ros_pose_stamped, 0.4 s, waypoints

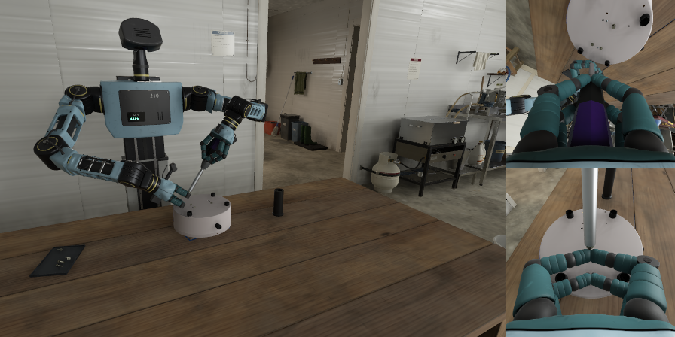R 462 77 888, -16 80 -58, 98 19 0, 0, tips 19 -5 109, 19 5 109, -19 5 108, -19 -5 108. L 445 163 1026, 9 -59 -80, 84 48 -25, 0, tips 19 8 129, 19 -8 129, -19 -7 129, -19 9 129. Base. Camera 1443 -146 1320, -86 42 -30, 43 90 2
right_pose: {position: {x: 0.4619, y: 0.0773, z: 0.8880}, orientation: {x: -0.564, y: -0.686, z: -0.293, w: 0.354}}
right_gripper: {position: 0.0000}
right_thumb: {thumb_x: 0.0186, thumb_y: -0.0052, thumb_z: 0.1087}
right_index: {index_x: 0.0186, index_y: 0.0048, index_z: 0.1085}
right_middle: {middle_x: -0.0186, middle_y: 0.0049, middle_z: 0.1082}
right_ring: {ring_x: -0.0186, ring_y: -0.0048, ring_z: 0.1084}
left_pose: {position: {x: 0.4448, y: 0.1628, z: 1.0261}, orientation: {x: 0.446, y: 0.839, z: -0.250, w: 0.188}}
left_gripper: {position: 0.0001}
left_thumb: {thumb_x: 0.0194, thumb_y: 0.0082, thumb_z: 0.1286}
left_index: {index_x: 0.0186, index_y: -0.0081, index_z: 0.1293}
left_middle: {middle_x: -0.0186, middle_y: -0.0069, middle_z: 0.1287}
left_ring: {ring_x: -0.0186, ring_y: 0.0088, ring_z: 0.1291}
base: {forward: 0.0000, left: 0.0000, turn_left: 0.000}

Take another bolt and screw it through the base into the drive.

right_pose: {position: {x: 0.4622, y: 0.0779, z: 0.8878}, orientation: {x: -0.564, y: -0.686, z: -0.293, w: 0.354}}
right_thumb: {thumb_x: 0.0186, thumb_y: 0.0049, thumb_z: 0.1005}
right_index: {index_x: 0.0186, index_y: -0.0095, index_z: 0.0954}
right_middle: {middle_x: -0.0186, middle_y: -0.0095, middle_z: 0.0953}
right_ring: {ring_x: -0.0186, ring_y: 0.0102, ring_z: 0.0954}
left_pose: {position: {x: 0.4451, y: 0.1629, z: 1.0265}, orientation: {x: 0.589, y: 0.748, z: -0.213, w: 0.221}}
left_gripper: {position: 0.0000}
left_thumb: {thumb_x: 0.0181, thumb_y: -0.0032, thumb_z: 0.1233}
left_index: {index_x: 0.0186, index_y: 0.0141, index_z: 0.1164}
left_middle: {middle_x: -0.0186, middle_y: 0.0132, middle_z: 0.1170}
left_ring: {ring_x: -0.0186, ring_y: -0.0131, ring_z: 0.1169}
base: {forward: -0.0001, left: -0.0004, turn_left: 0.000}
